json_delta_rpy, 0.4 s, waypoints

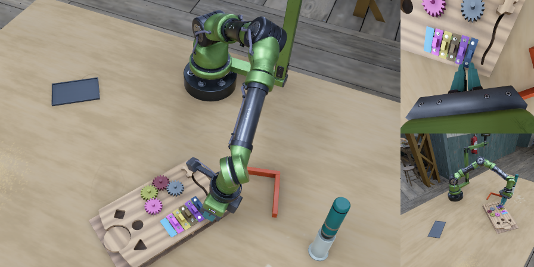R 458 205 53, -1 -22 -98, -100 3 0, 10. Camera 936 397 993, -57 -26 -78, -42 91 0

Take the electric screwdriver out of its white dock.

{"arm": {"position": {"x": -11.9, "y": 49.6, "z": 50.0}, "rotation": {"roll": 13.5, "pitch": 2.9, "yaw": 2.0}, "grip": 0.56}}
